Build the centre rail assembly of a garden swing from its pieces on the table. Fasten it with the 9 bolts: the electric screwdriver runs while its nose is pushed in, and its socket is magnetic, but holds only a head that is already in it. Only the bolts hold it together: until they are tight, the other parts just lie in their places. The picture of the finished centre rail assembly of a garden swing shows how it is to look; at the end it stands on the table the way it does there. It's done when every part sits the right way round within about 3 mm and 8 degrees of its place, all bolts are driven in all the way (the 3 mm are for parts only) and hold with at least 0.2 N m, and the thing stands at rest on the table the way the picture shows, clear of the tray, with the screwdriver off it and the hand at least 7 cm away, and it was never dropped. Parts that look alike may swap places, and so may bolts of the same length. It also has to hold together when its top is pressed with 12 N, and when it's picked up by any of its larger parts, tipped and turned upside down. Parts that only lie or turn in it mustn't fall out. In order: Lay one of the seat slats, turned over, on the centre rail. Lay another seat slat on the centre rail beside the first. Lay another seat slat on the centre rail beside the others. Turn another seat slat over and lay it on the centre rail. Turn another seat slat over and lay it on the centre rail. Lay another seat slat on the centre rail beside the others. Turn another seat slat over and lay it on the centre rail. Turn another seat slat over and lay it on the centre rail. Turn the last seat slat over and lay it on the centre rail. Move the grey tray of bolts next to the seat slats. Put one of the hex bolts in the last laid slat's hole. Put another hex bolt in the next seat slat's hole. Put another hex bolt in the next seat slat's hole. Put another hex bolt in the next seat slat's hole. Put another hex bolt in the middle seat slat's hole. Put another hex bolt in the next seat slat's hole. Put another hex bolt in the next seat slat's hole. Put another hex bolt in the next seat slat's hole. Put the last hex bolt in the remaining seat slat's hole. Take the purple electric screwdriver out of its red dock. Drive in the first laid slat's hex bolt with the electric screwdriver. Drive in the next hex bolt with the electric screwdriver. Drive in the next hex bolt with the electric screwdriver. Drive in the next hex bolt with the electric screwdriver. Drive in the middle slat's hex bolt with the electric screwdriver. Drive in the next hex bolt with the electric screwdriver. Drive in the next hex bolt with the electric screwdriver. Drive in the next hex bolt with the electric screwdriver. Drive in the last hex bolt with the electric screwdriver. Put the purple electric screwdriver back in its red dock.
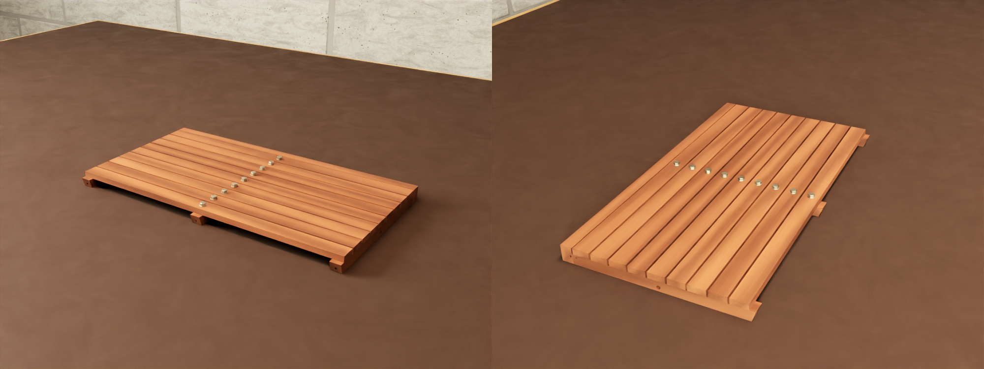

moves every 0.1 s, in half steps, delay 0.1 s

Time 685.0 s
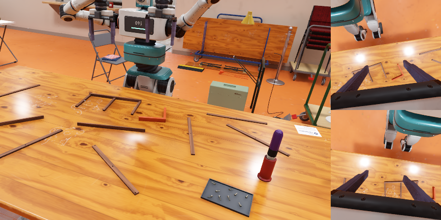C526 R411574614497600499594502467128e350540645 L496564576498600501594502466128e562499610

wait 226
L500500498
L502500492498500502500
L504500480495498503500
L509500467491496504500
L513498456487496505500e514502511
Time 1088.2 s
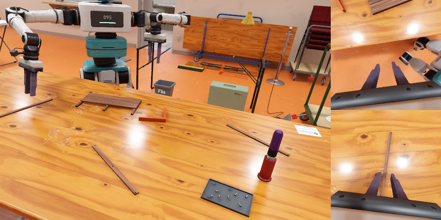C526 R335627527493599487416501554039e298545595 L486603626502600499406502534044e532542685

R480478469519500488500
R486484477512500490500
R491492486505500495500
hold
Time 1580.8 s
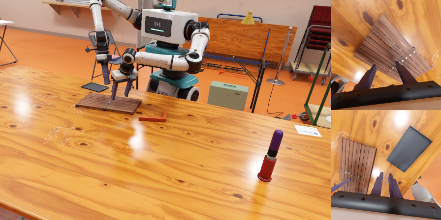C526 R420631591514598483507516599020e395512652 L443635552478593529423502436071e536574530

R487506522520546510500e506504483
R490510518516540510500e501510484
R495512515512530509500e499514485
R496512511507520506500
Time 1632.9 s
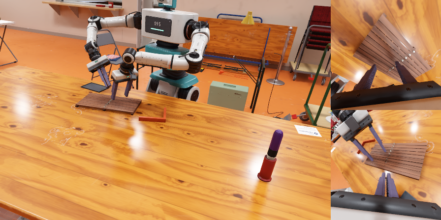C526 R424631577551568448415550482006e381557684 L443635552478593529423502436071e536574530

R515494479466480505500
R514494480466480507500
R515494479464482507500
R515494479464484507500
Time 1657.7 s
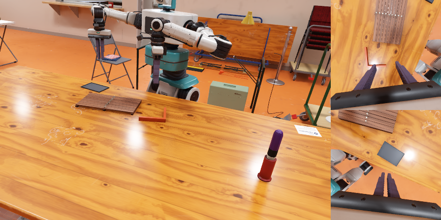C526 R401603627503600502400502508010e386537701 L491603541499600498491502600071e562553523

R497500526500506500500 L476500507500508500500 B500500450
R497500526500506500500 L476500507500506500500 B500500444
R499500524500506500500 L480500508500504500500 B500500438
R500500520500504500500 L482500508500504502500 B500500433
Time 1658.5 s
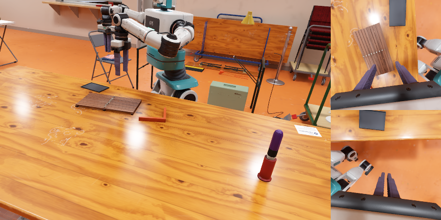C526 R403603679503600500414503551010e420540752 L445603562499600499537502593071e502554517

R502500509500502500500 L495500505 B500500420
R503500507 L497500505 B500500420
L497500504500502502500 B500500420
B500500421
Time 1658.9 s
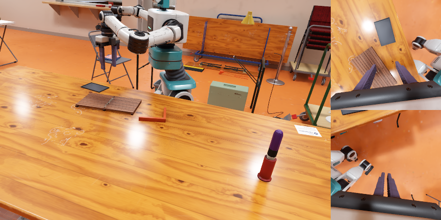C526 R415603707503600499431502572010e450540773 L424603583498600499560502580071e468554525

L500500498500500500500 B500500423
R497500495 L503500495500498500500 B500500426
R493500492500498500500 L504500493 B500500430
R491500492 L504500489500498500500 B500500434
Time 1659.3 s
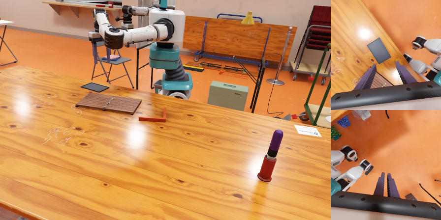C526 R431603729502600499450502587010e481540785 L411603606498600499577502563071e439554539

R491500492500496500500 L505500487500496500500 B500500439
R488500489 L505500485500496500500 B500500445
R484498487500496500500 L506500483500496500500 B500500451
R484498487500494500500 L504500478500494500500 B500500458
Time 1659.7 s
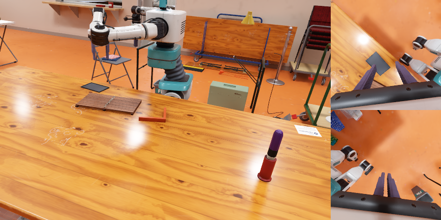C526 R445603741502600498465502594010e504539788 L405603624498600500587502550071e421554553

R482500488500494500500 L504500478500494500500 B500500465
R480500488500494500500 L505500477500494500500 B500500472
R479500485500494500500 L505500475500494500500 B500500480
R479500485500494500500 L505500475500494500500 B500500488
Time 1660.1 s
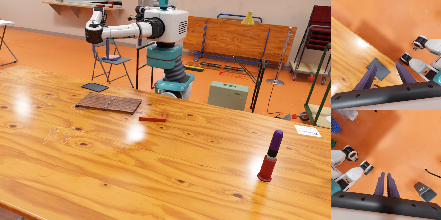C526 R452603746502600498472503596010e514538787 L403603631498600500590502543071e413554559

R479500485502492500500 L505500475500492500500
R479500485500492500500 L503500474500492500500
R482500488500496500500 L502502480
R491500494500498500500 L502500490500498500500
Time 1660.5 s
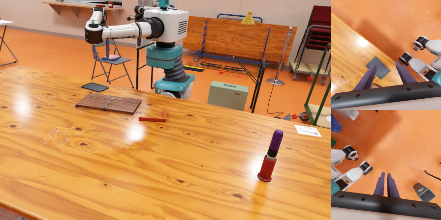C526 R449603744502600498468502595010e511537786 L404603628497600500588502547071e415553555

R496500497 L501500496
L500500498
R500500500
hold
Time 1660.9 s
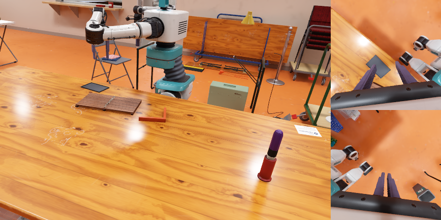C526 R448603743502600498467502595010e509537786 L404603626497600500588502547071e416553554

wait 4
B499500500
B491500501
R498500498 L500500498 B478500502
R501498496 L505498495 B464500504
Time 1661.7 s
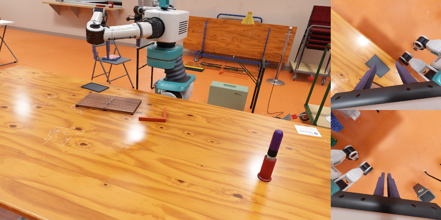C526 R449603742503600498467503594010e510537785 L406604625498600500588502547071e417553553

R501498496 L506498493 B453500505
R498498498500498500500 L503498495500498500500 B446500506
R496498497 L501500496 B443499506
L500500498 B443499506
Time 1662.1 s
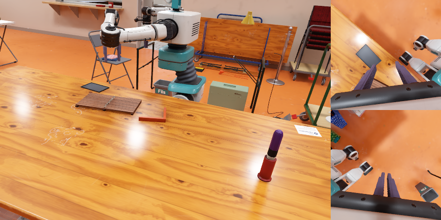C526 R468603733503600498465503594010e525536778 L427603615498600500587502550071e437553544

B447500506
B456500505
R500502500 B467500503
R501502504 L495502505500500500500 B481500502
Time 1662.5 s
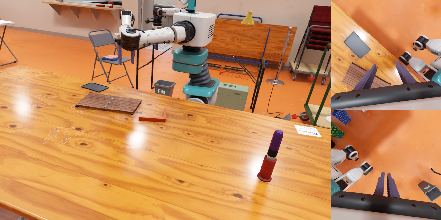C526 R487602724502600499463502593010e545536770 L449603605497600500586502551071e461553534

R501502504500502500500 L497500505 B494500502
R498502502500500500500 L498502502 B501500506
R491502496 L499502494 B501500515
R484500489500496500500 L506500481500496500500 B500500524
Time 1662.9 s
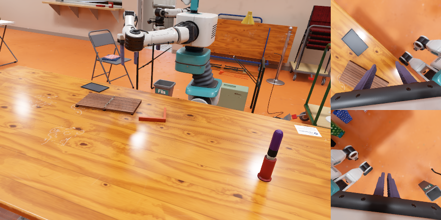C526 R488603722502600498462502592010e549537768 L452603603497600500585502552071e467553532

R481498482500492500500 L510498473500492500500 B499500533
R478500479500492500500 L508500471500492500500 B499500542
R478500479500492500500 L510502471500492500500 B500500550
R482498480500492500500 L512500474500492500500 B500500556
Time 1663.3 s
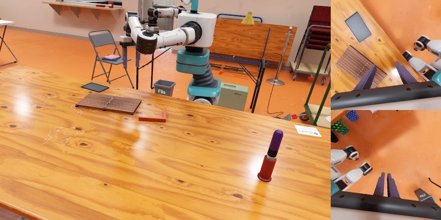C526 R475603709503600499447503585010e530536765 L458603586497600499575503566071e481553519

R484500480500494500500 L511500478500494500500 B500500562
R488500481500494500500 L512500480500496500500 B500500568
R490500481 L512500482500496498500 B500500572
R491500484500496502500 L511500486500496498500 B500500575
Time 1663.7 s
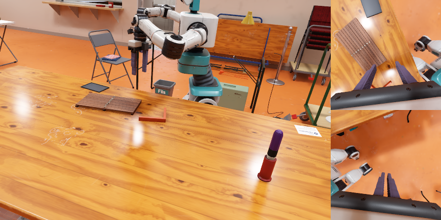C526 R459603686503600500428503569010e500535753 L473603562497600499557503582071e510552503

R494500489500496502500 L510500490500496500500 B500500577
R496500491500496500500 L508500493 B500500579
R497500493 L505500495500498500500 B500500579
B500500578
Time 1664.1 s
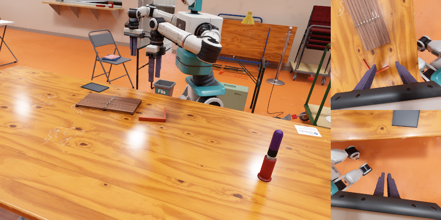C526 R449603661503600500414503550010e471535733 L492603544498600498536502593071e547552495

B500500576
R501500504 L497500504 B500500573
R500500508500502502500 L491500504500502500500 B500500568
R499500514500504502500 L487500503500504500500 B500500563
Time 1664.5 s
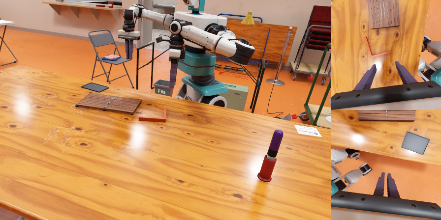C526 R445603631503600501403503526010e450535709 L517603530498600498510502599071e580552496

R500500518500504500500 L485500505498504500500 B500500557
R500500520500504500500 L482500507498504500500 B500500550
R497500522500506500500 L480500508500506500500 B500500542
R497500524500508500500 L476500507500506500500 B500500534
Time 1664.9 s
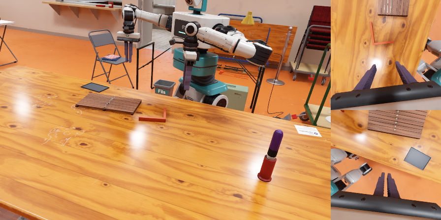C526 R447603616502600501401502513010e439535692 L532603525499600497497503600071e600552501

R497500526500508500500 L474498507500506500500 B500500526
R494500527500506500500 L472498506500508500500 B500500517
R494500529500506500500 L470500508500508500500
R496500530500508500500 L470502508500508498500
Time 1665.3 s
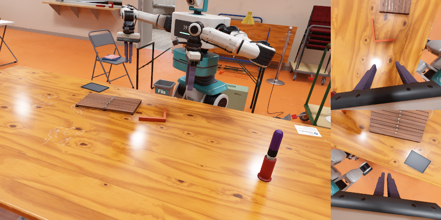C526 R447603614502600502401502511010e435536688 L533603524499600497495502600071e604553503

R497500526500508500500 L476500507500506500500
R497500514 L487500503500504500500
R499500506 L496500501
R500500502
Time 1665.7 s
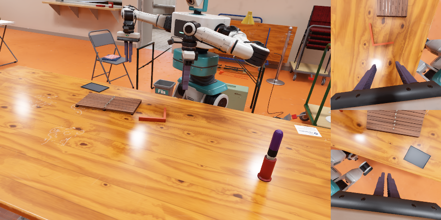C526 R446603619502600501401502516010e437537693 L529603526499600498500502600071e598554502

hold
hold
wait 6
L500500500500500500503
L506496483500504500500
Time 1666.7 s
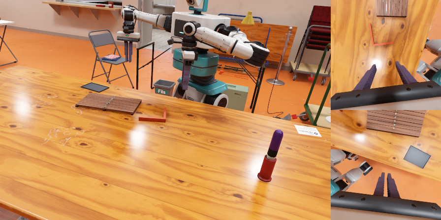C526 R446603619502600501401502515010e437537693 L529603526499600498500502600071e598554502

L512488460498508500497
L519482437496512499500
L525476421494516499492
L527472412495518497500
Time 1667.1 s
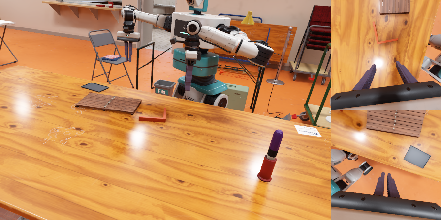C526 R446603619502600501401502515010e437537693 L532600515499600496507504600067e602553502

L527468408495518497500
L527470408495520497500
L528472406495520497496
L528472406495518497500
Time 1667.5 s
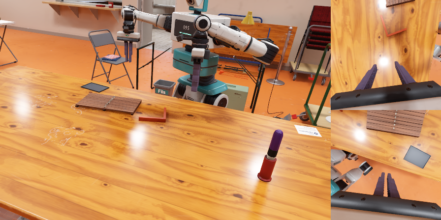C526 R446603619502600501401502515010e437537693 L539594494501600493522507597062e607551503

L528472406493518496500
L532472406493520496500
L532472406493522496500
L537476410493524496500
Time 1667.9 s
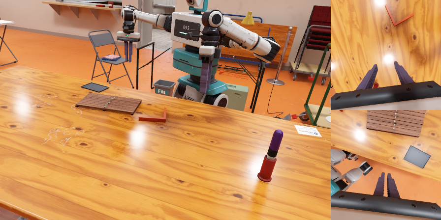C526 R446603619502600501401502515010e437537693 L546587473501599489536510593062e608549504

L545480413493524494503
L551484413491526492500
L553486411491528492500
L553488411491528494500
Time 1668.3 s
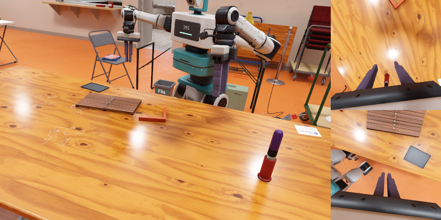C526 R446603619502600501401502515010e437537693 L557583454503599485554511583062e608546503

L553490411491528492503
L556494416492530490496
L559500420490530490500
L564508428490530490500
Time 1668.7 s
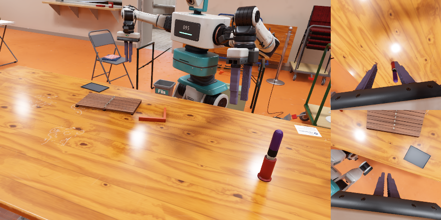C526 R446603619502600501401502516010e437537693 L570581435504598479572511569065e606544503

L570518439490532490506
L574526448490534488500
L579530455492534488500
L573530462494530489500
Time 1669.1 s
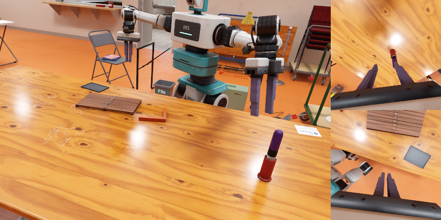C526 R446603619502600501401502515010e437537693 L586586422506596472587508548061e609544504

L561526470494526489500
L548518477494520491500
L534510483497512493500
L519506490498506498500
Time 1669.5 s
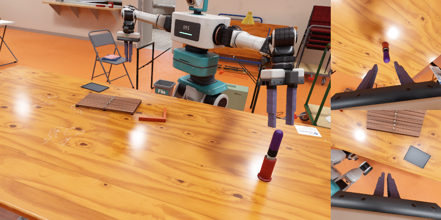C526 R446603619502600501401502515010e437537693 L599591415508594468595503531061e615546506

L505502497498502500500
hold
hold
hold
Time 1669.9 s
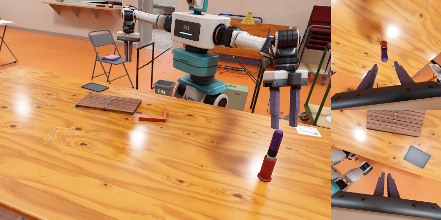C526 R446603619502600501401502516010e437537693 L600591414508594467595502530061e615546506

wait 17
L500508500500496500500
L500518500500488500500
L500526502500478500500
L500530502500472500503
